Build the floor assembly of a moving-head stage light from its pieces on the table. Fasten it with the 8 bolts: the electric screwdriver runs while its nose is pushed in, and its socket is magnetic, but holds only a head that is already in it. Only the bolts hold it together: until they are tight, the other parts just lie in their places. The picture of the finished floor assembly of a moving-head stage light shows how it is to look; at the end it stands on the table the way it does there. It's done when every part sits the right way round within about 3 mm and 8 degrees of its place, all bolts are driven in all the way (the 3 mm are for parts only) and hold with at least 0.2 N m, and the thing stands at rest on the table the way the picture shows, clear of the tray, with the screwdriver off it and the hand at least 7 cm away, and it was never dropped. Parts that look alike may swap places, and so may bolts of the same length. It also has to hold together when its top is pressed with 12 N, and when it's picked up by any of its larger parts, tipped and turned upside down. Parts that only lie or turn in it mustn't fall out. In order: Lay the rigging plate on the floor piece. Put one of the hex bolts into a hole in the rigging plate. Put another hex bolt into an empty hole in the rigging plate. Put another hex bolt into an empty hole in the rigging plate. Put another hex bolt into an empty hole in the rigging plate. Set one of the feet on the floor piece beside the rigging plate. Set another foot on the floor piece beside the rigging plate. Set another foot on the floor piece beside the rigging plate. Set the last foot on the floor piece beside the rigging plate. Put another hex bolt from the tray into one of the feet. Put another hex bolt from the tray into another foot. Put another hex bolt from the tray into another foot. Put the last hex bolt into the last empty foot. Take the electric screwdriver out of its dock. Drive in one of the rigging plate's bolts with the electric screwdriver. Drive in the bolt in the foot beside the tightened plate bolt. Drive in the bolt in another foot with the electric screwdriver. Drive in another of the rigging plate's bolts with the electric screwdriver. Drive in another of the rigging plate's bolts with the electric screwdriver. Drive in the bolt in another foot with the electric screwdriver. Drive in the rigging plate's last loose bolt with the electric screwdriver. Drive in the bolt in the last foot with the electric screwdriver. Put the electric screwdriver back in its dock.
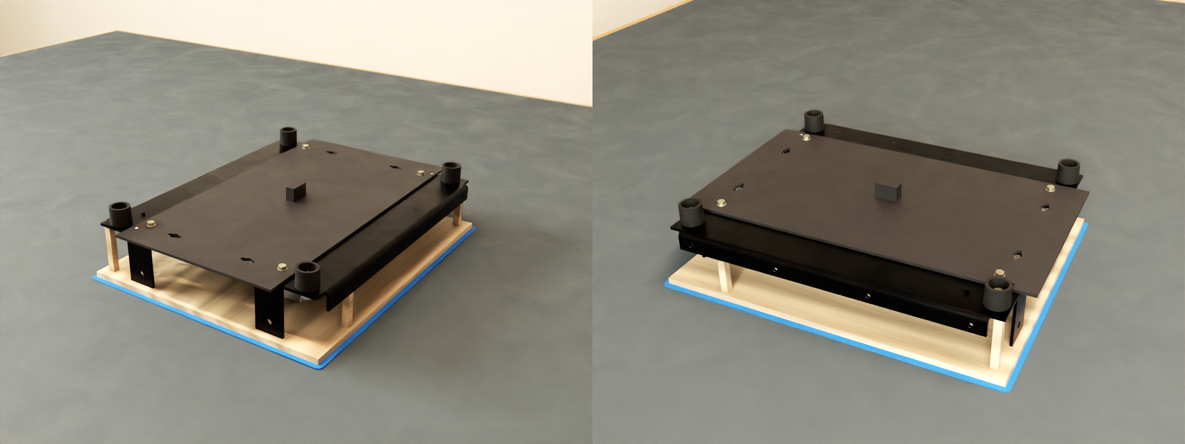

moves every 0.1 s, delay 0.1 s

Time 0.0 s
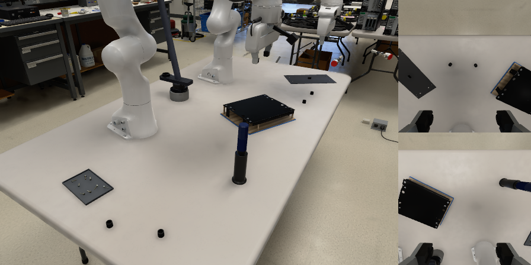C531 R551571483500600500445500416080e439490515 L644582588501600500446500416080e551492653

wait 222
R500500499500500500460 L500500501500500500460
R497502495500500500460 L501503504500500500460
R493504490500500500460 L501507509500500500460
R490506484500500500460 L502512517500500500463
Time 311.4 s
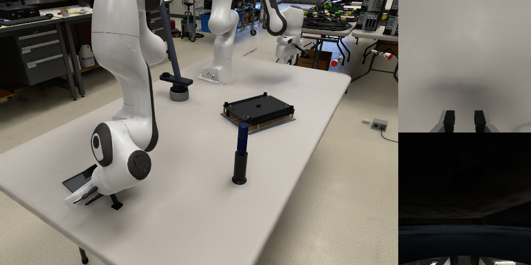C531 R413650417431560540449500414013e450515455 L626626648501600500420501439025e548491665

R500504499
R499505499
R500504499
R500503500
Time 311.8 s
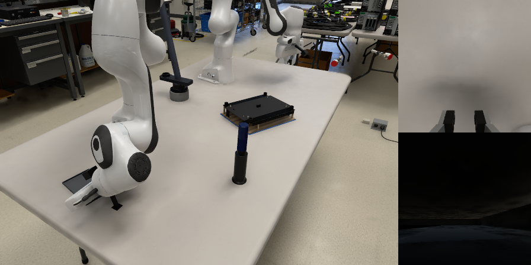C531 R413652417431560540449500414013e450516454 L626626648501600500420501439025e548491665

R501502500
hold
hold
R500500500500500500487
hold
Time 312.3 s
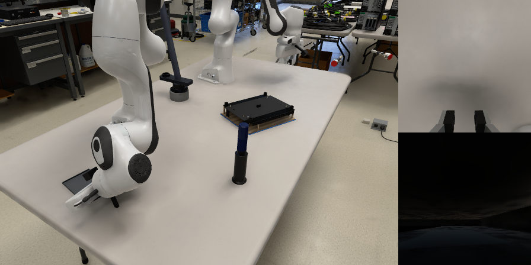C531 R413652417431560540449500414013e450517454 L626626648501600500420501439025e548491665

hold
hold
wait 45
R500498500
R500492500
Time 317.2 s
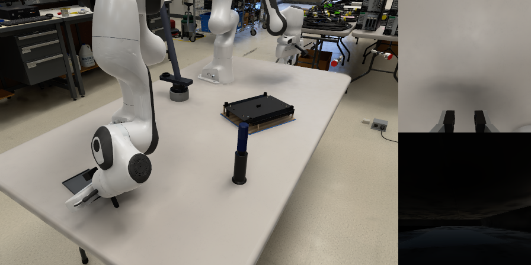C531 R413652417431560540449500414006e450516454 L626626648501600500420501439025e548491665

R502484502
R506477504500499500500
R514474509500497499500
R525474516500495497500
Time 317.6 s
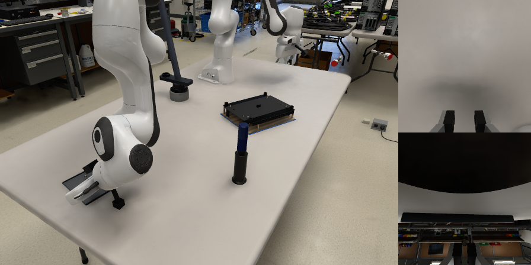C531 R416644419431561539451500413006e450510461 L626625648501600500421501439025e548491665

R535477522500492495500
R542482526501488494500
R545488529502486492500
R545494530503485491500
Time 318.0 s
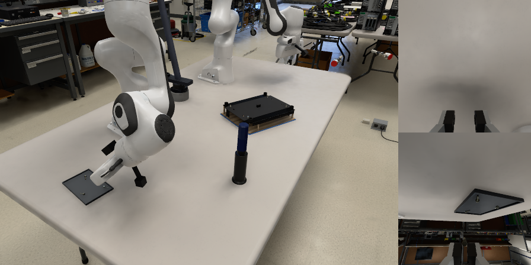C531 R433636429431567527466504406006e450500476 L626626648501600500420501439025e548491665

R545497531503485490500
R545498532504485490500
R546498532505485490500
R546499532506485490500
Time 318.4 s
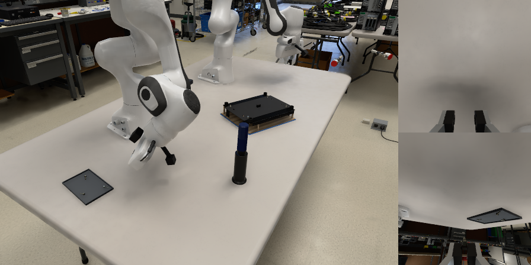C531 R452635442436575516489512401006e451495488 L626626648501600500421501439025e548491665

R546498532507485489500
R546498532507485489500
R548498531508485488500
R549500530509485488500
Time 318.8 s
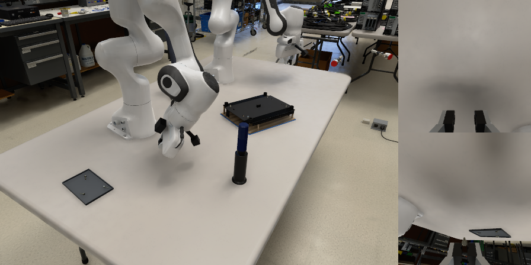C531 R471634455445583510514521403006e451493497 L626626648501600500420501439025e548491665

R549500529509485487500
R549499530509485486500
R548498531510485484500
R548498531511485484500
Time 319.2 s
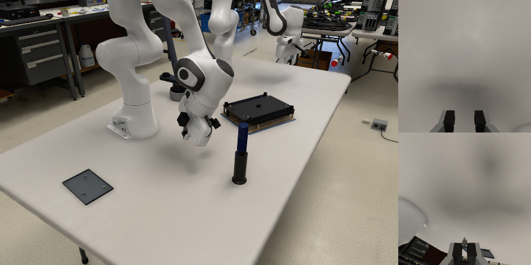C531 R491633467459591510540528413006e453492502 L626626648501600500420501439025e548491665

R547498531511485483500
R548497531511485482500
R548498531511485481500
R549499532512485480500
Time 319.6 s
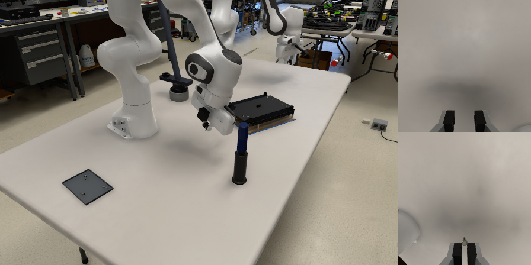C531 R511632480479596517565527429006e455492505 L626626648501600500421501439025e548491665

R549499532512485478500
R549498531512486477500
R549497529511487477500
R548497530511488478500
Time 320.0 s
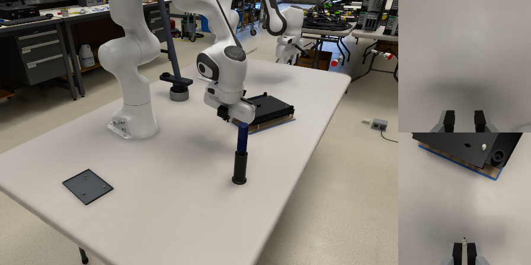C531 R531632493504595531584513448006e461494505 L626625648501600500420501439025e548491665

R545499530509490480500
R540503527506493485500
R533506523504496491500
R524508517503498495500e519510487
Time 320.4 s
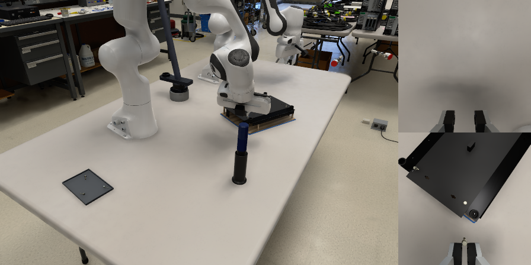C531 R547632504520589541591499459006e469497502 L626625648501600500420501439025e548491665

R515509510
R507511505
R503510503
R501509501
